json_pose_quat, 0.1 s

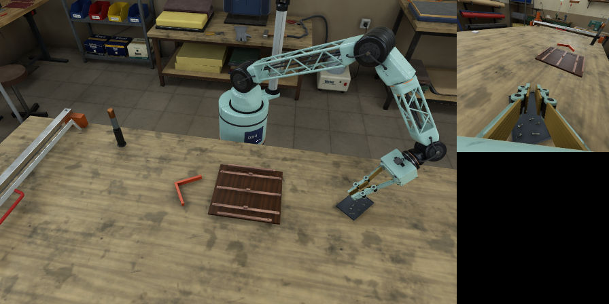R 789 106 85, -15 -83 -54, -99 17 1, 14. Base. Camera 1259 -735 1120, -64 32 -70, 45 89 0
{"arm": {"position": [0.789, 0.106, 0.085], "rotation": [0.370, 0.566, -0.670, 0.306], "gripper": 0.014}, "base": [0.000, 0.000, 0.000]}

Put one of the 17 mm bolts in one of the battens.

{"arm": {"position": [0.801, 0.129, 0.059], "rotation": [0.379, 0.585, -0.621, 0.358], "gripper": 0.015}}
